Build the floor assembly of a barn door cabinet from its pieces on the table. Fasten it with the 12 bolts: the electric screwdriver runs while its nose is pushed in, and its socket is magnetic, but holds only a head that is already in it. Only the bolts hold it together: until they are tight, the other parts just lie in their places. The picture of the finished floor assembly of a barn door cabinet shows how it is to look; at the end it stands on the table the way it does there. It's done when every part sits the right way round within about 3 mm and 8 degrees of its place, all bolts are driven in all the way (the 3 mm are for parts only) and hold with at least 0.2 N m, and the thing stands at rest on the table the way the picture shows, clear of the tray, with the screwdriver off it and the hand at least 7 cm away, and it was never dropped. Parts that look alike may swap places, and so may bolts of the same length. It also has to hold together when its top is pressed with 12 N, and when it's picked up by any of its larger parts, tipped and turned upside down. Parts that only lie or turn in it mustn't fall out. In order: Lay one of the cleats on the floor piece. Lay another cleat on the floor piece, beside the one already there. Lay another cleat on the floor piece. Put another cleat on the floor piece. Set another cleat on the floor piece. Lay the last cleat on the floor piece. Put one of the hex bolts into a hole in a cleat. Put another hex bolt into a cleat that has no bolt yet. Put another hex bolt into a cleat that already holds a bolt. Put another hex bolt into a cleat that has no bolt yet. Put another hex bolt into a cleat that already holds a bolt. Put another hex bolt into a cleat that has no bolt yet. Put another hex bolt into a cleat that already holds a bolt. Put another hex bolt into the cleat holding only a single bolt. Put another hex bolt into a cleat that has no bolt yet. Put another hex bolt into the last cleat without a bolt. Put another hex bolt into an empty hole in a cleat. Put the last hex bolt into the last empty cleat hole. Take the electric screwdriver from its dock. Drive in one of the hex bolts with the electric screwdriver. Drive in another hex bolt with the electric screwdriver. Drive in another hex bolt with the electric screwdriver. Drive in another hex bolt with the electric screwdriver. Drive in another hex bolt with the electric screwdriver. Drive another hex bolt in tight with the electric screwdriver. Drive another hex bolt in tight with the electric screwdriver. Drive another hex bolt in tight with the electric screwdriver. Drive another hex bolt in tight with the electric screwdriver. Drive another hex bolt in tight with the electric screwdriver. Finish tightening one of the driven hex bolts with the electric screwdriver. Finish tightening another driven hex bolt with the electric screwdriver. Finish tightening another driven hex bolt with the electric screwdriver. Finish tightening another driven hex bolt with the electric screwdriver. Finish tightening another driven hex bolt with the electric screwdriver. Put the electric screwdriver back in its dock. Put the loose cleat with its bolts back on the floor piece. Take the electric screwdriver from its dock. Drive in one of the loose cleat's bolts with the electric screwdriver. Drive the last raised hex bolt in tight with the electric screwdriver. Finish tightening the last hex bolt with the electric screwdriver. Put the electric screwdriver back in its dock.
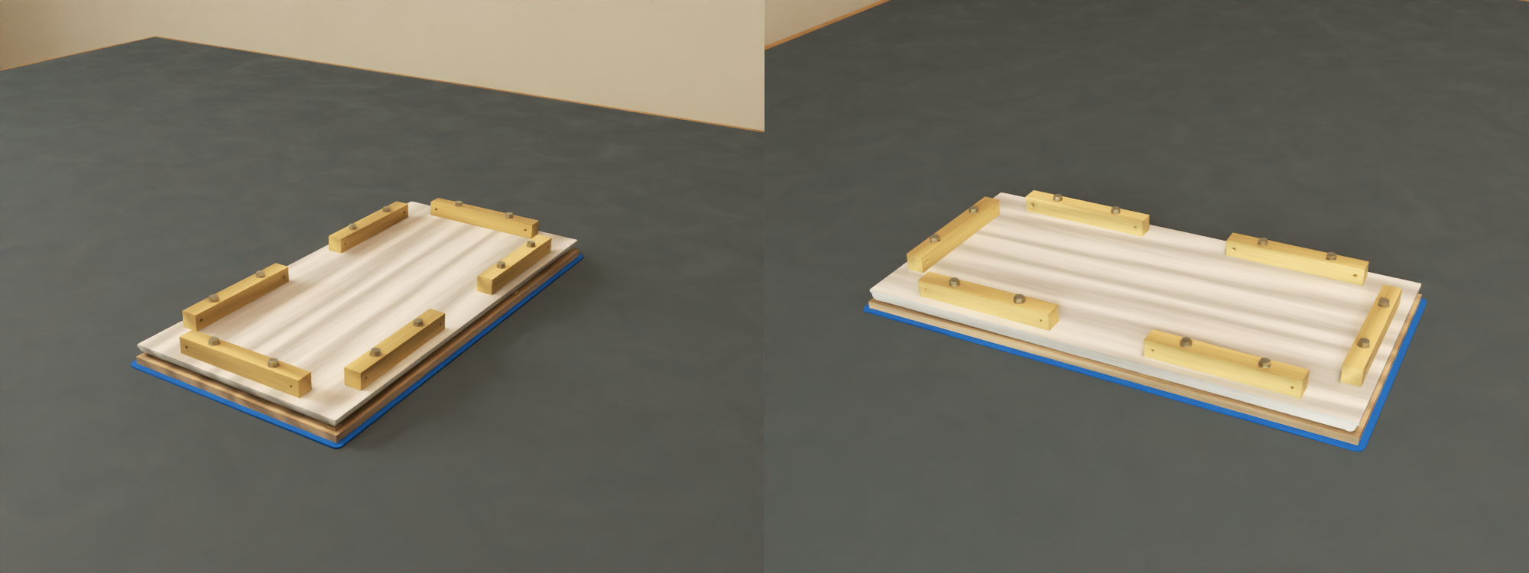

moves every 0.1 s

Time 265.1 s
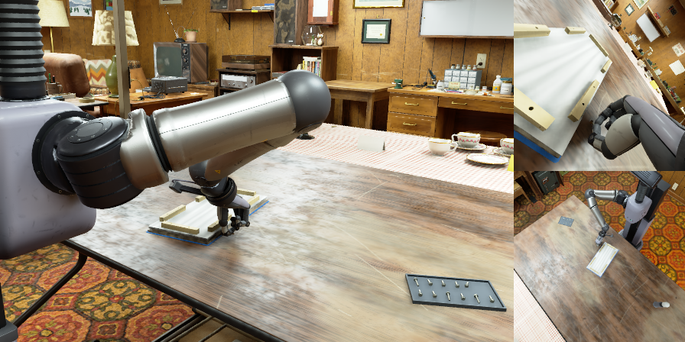C516 R486603499500600500553500585000t514534591i516545591m506537559r492534553e514520428

R502467500500483500500
R505465498500481500500
R509471497500480500500i500499500
R513480497500478500500
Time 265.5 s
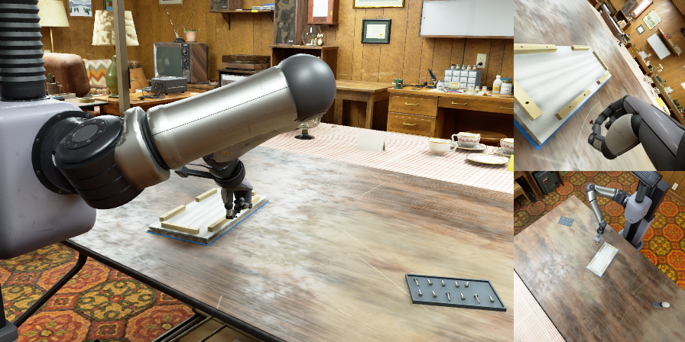C516 R488593498500600500534500594000t514534591i516545591m506537559r492534553e514514420

R515491497500476500500e502497474
R516499498500475500500
R513510498500475500500
R511519498500475500500
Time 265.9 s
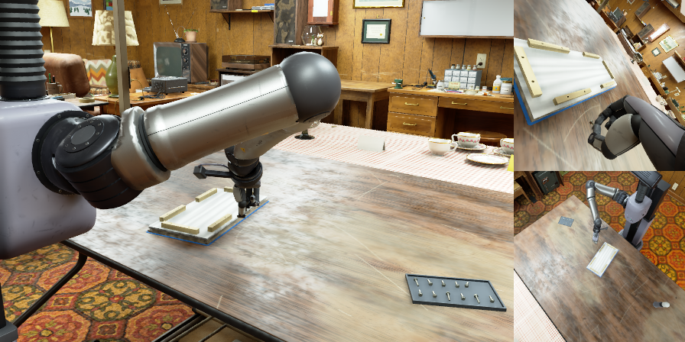C516 R493593497500600500509501600000t514534591i516545592m506537559r492534553e515513413

R507527499501476499500
R505531500501479499500
R502529501501484499500e502509513
R501523501500490500500
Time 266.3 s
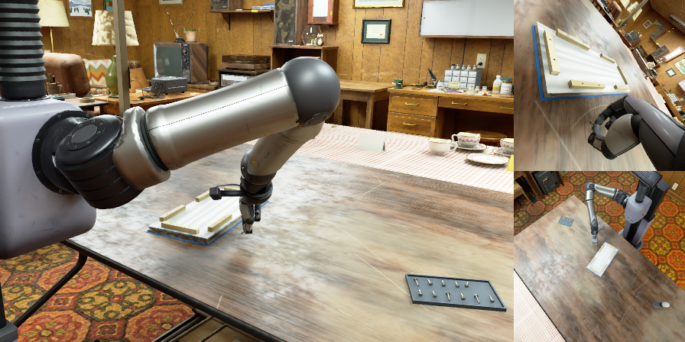C516 R495602497500600500487500599000t514534591i516545592m506537559r492534553e515515416

R500515501
R500509500
R499505500
hold
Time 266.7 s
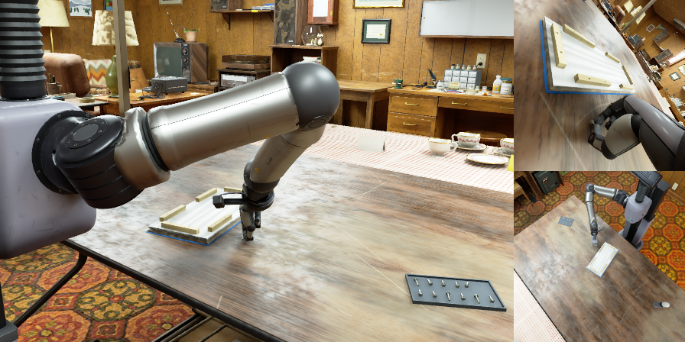C516 R495605498500600500484500599000t514534591i516545592m506537559r492534553e515517418

R499501500i500498499
hold
hold
hold
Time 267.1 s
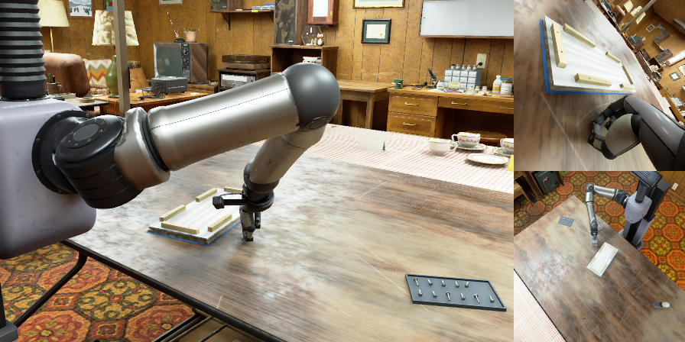C516 R495606498500600500484500599000t514534591i516545592m506537559r492534553e516517418

Ri500499499
Rt500501500i500499500
Rt500499500i500501500
Rt500498500i500502500
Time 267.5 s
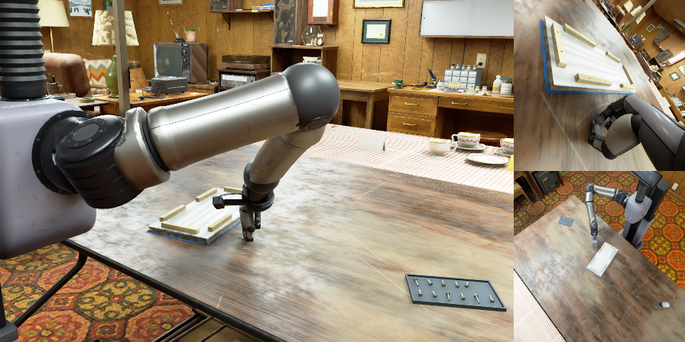C516 R495606497500600500484500599000t514533591i516545592m506537559r492534553e515517418

Rt500496500i500504500
Rt500497500m500500501r500500501
Rm500500502r500500502
hold
Rm500500502r500500502
hold
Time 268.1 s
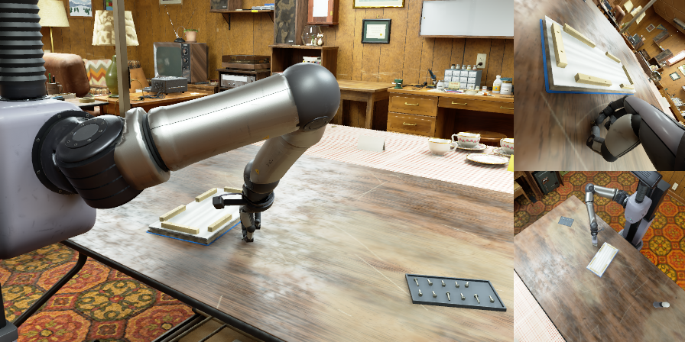C516 R495606497500600500484500599000t514530591i516549592m506537561r492534555e516517418

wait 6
R499498500
R499497500
R499494500
R499492500
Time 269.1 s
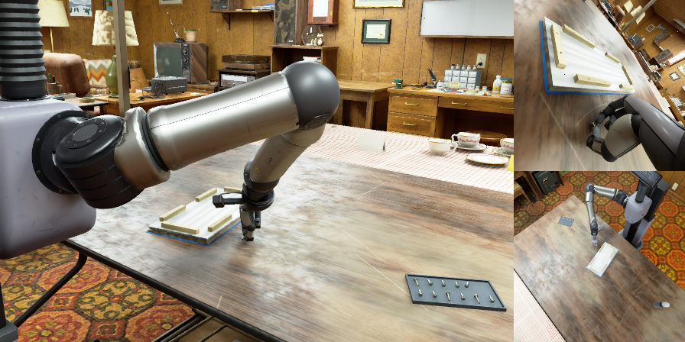C516 R495605497500600500484500599000t514530591i516549592m506537562r492534555e515516418

R499491500
R499491501
hold
hold
